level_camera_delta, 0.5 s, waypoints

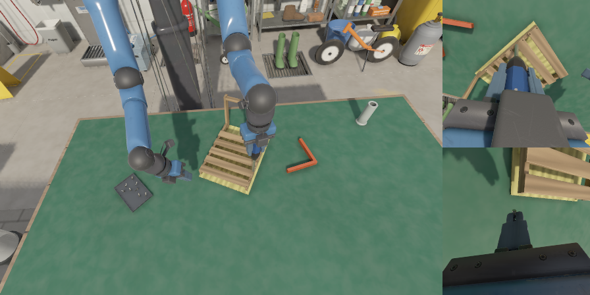R -175 728 384, 45 88 17, 89 -43 -13, 2. L 75 593 409, 0 100 2, -96 1 -27, 34. Base. Camera 802, -5 81 58, 100 6 0

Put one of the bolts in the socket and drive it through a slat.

R548493512538559501502 L500505501500500500490 B500500500
